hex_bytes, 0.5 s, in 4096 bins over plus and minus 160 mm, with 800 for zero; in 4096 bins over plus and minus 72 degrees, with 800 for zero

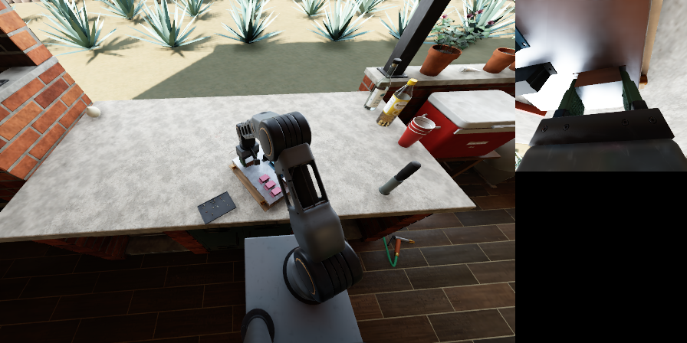R -45 659 551, 0 100 1, -81 1 -59, 56. Base. Head -4 54. Camera 716, 0 81 59, 100 0 0

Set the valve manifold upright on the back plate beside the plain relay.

8047FE83B8028057EA83C800800800800800
